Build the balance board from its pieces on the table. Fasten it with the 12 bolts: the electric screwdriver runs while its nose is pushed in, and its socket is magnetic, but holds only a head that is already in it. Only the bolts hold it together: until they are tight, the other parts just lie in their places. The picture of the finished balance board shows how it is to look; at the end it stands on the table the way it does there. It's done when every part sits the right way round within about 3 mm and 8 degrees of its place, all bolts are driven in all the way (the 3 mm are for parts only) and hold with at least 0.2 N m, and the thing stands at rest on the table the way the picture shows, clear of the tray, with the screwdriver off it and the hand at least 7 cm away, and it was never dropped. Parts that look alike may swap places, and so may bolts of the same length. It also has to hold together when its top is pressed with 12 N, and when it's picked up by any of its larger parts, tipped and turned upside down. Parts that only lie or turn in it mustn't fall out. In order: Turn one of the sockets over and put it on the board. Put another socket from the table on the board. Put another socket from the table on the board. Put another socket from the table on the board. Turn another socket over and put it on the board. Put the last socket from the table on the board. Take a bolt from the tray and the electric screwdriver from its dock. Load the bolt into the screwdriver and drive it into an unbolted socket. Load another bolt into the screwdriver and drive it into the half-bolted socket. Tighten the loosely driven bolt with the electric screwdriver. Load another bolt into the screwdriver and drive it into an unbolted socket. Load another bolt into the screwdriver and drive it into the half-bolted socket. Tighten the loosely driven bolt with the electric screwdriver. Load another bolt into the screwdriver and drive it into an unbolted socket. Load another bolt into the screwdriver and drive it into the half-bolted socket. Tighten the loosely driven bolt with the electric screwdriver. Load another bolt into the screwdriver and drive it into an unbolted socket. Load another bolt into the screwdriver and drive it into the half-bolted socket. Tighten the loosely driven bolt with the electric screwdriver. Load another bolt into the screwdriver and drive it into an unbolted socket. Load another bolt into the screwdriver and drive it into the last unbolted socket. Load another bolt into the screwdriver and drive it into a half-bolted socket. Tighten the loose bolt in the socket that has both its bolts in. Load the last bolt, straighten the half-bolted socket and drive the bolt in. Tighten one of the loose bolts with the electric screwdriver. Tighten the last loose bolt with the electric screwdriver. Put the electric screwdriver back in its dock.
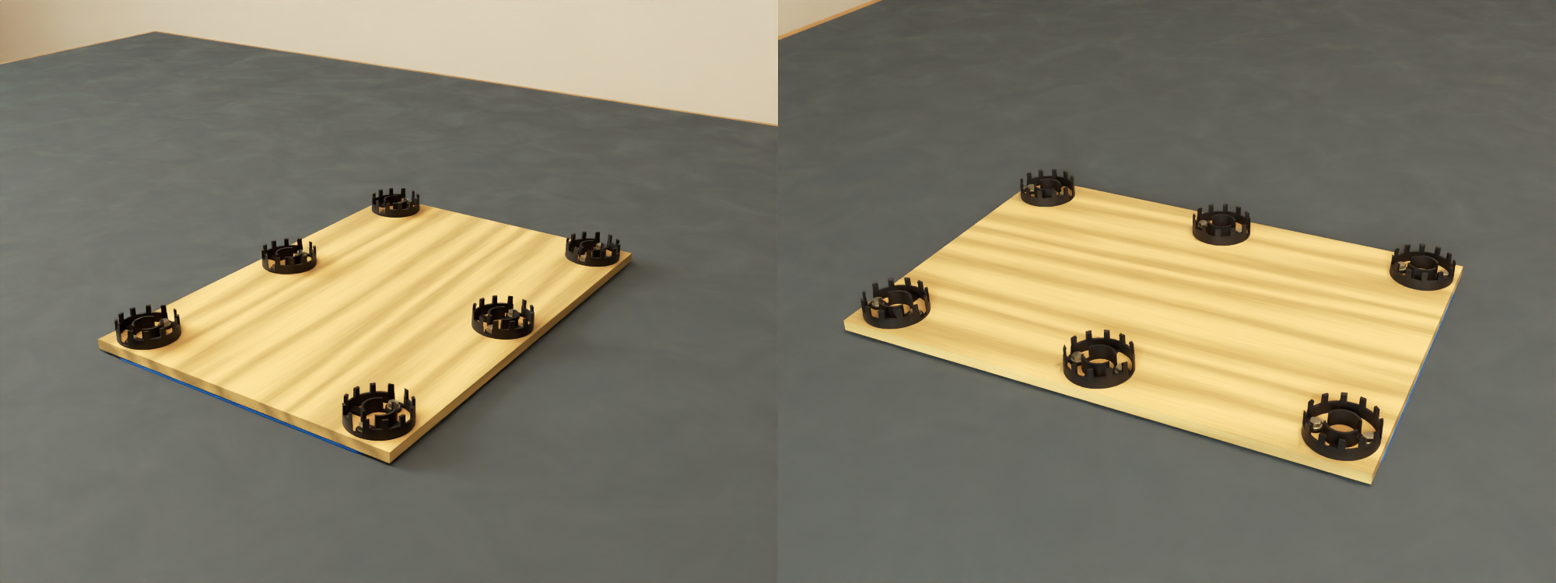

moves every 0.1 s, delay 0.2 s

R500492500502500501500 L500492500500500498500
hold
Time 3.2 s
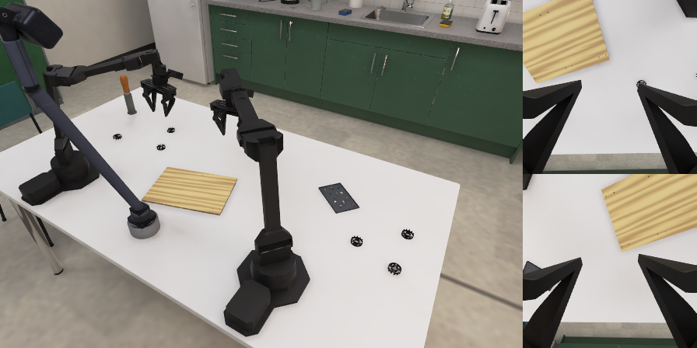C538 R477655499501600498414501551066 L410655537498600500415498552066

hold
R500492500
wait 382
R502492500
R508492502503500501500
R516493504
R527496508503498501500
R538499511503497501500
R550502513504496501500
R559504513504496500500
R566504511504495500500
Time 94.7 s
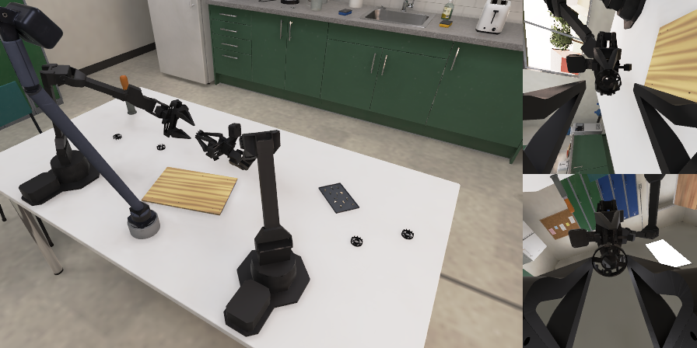C538 R443668520416478550455477414037 L440669520581532451460592495056

L517491496
L516490495
L514490495
L512490495
L509489496
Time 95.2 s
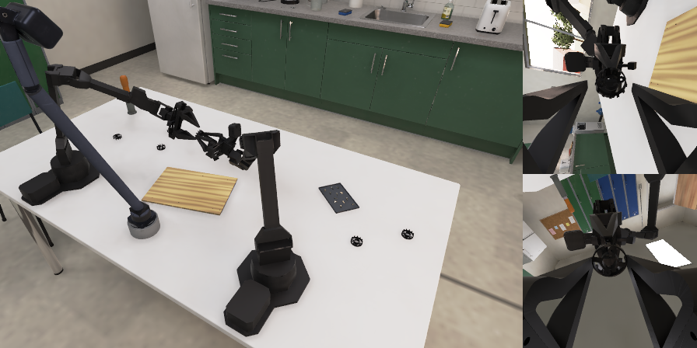C538 R443668520416478550455477414037 L444670519582531452462592495052

L507489496
hold
hold
L505488498
L505488499500500496468
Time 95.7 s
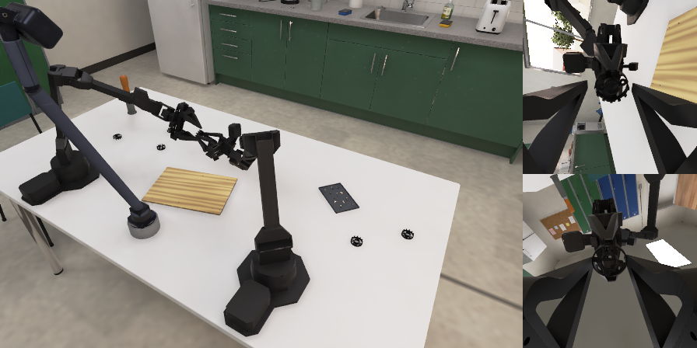C538 R443668520416478550455477414037 L446671518582531452462592495052

hold
hold
L504488498
hold
hold
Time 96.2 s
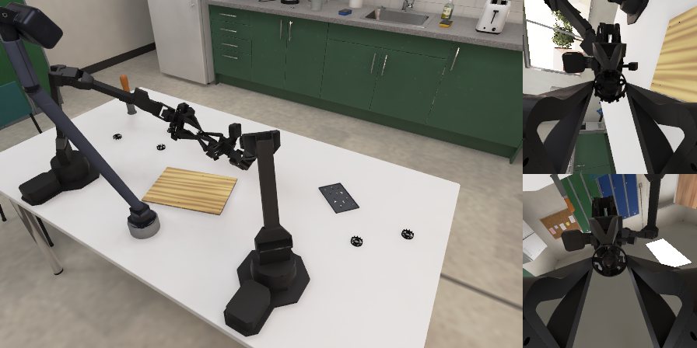C538 R443668520417478550454476414037 L446671518582531452462592495038

L504487498500501497490
L504487498500501497490
L504487498500501497490
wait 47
R497494498502499500514
R497494498502499500513
hold
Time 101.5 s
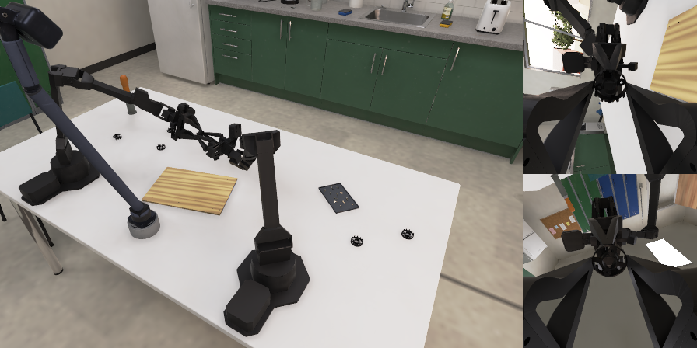C538 R443668520417478550454477414037 L446671518582531452462592495037

hold
R499492499
R504488498503500501500
R510486498504501502503
R518487495504501501500
R527489494505501500500
R536491493506500497500
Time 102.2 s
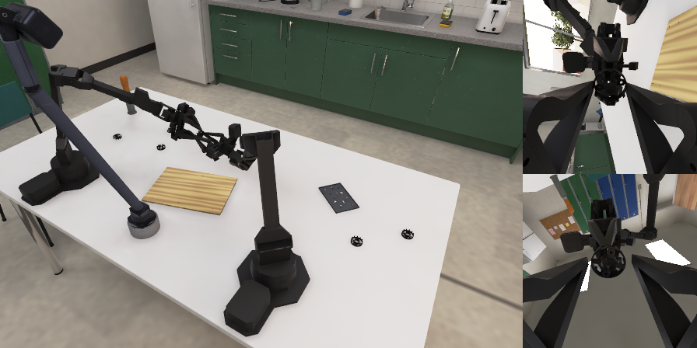C538 R443668520416478550455477414053 L446671518582531452462592495037

R542492494508499494503 L502486499
R549495500509498490500 L499484501
R554498506510497486500 L497484501
R559505509509496482500 L497486497500503498500
R564509512509496478500 L498489491501507500500
